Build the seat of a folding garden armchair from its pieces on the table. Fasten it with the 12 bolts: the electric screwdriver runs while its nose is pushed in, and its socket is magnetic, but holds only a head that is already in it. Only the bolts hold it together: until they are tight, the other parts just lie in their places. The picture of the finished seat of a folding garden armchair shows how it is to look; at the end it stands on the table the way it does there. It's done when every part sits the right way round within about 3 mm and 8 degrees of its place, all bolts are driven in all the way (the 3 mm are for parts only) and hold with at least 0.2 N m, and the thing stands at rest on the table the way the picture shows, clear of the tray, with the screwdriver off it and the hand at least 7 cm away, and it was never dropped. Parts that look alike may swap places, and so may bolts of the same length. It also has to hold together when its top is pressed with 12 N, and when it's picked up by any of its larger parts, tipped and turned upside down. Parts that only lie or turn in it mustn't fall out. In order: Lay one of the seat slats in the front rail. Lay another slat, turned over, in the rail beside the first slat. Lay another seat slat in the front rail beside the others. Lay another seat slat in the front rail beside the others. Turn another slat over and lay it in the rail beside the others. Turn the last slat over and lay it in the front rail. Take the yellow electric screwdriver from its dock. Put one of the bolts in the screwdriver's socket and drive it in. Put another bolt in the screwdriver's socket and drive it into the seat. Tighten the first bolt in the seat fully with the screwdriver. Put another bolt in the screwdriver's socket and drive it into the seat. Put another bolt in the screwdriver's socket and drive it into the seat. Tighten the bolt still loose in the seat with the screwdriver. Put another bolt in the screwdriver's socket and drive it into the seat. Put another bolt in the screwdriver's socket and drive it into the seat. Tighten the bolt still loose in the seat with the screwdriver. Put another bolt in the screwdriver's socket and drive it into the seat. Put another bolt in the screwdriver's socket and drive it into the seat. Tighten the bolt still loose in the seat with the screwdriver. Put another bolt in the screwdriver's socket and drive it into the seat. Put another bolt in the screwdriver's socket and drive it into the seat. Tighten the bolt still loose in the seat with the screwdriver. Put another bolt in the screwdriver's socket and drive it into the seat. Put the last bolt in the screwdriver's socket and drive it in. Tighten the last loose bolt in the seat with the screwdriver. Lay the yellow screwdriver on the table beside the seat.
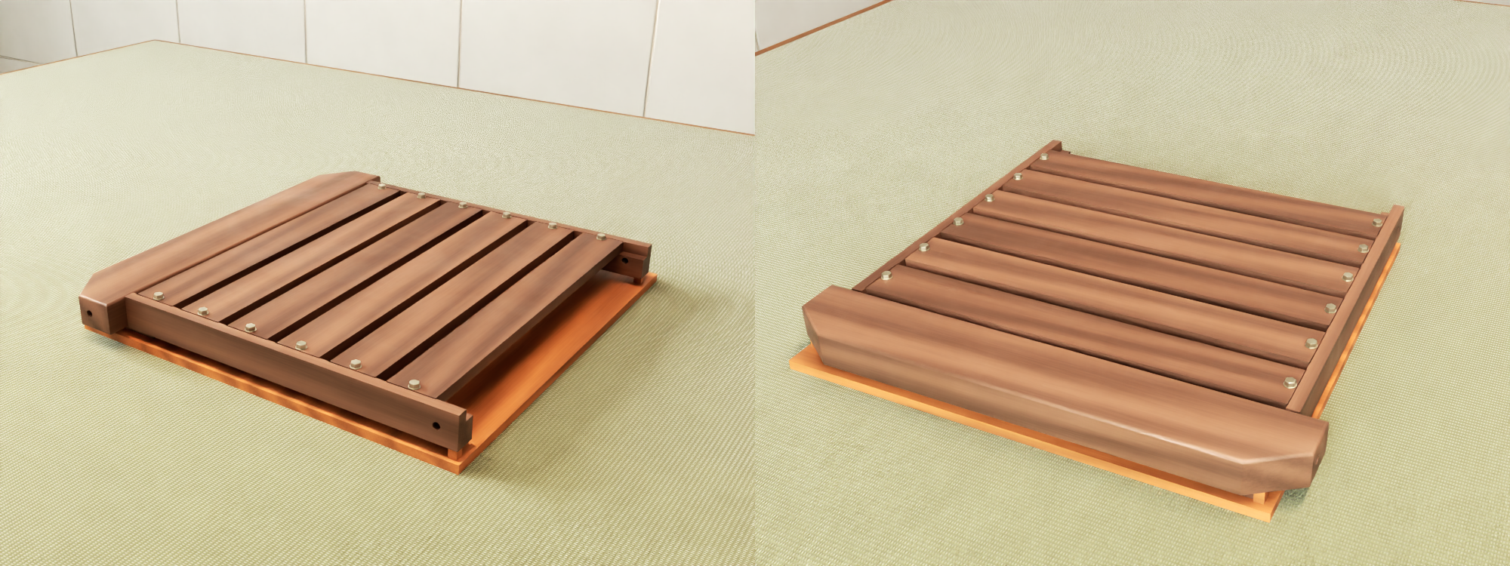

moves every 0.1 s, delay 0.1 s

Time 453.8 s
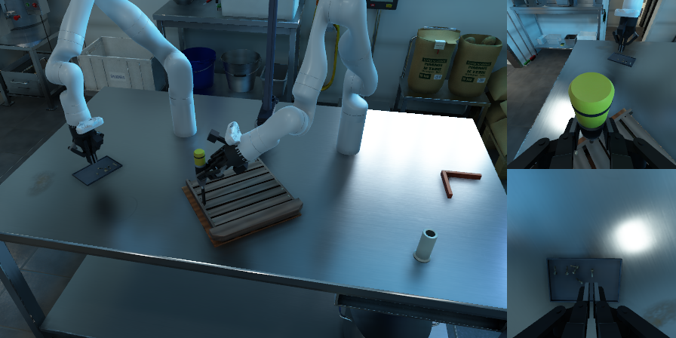C538 R360710535506600499440503420004e371572587 L462688485419559507509500600031e556578517

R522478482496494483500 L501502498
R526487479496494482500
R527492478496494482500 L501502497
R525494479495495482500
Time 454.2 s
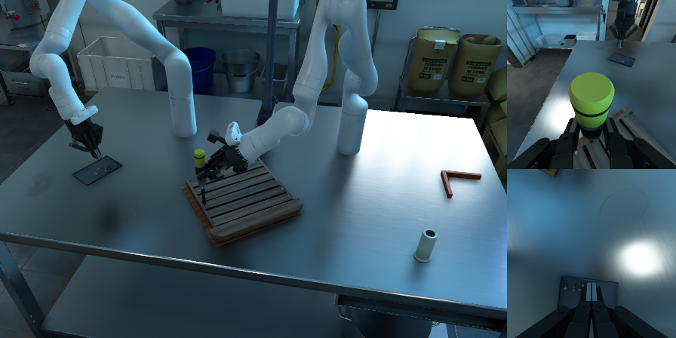C538 R370703527530595495449511415000e362578592 L462687485419558507509500600031e556579517

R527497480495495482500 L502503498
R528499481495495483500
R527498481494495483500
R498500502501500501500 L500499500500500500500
